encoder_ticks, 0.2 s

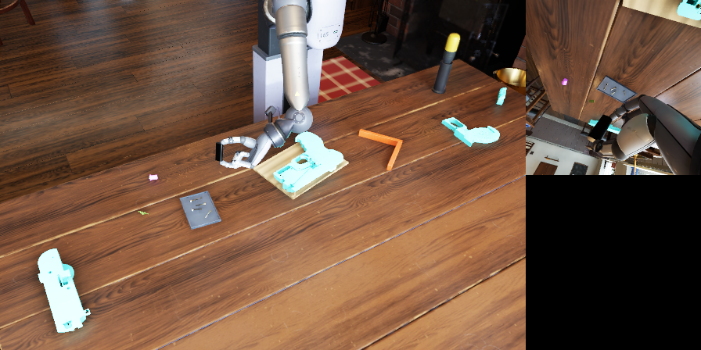R joints 124 23 -12 80 -86 -61 -24, 444 -543 145, -36 -92 14, 27 -24 -93, 27, tips 14 11 104, 13 64 105, 5 38 52, -9 36 47. Torso joints 686. Base. Camera 1272 -918 884, -64 38 -67, 50 87 1
3464,2312,1910,2963,1072,1359,1772,27,14,11,104,13,64,105,5,38,52,-9,36,47,686,0,0,2048

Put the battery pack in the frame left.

3454,2297,1923,2950,1107,1334,1883,12,15,22,103,14,54,104,5,38,52,-9,36,47,686,0,0,2048
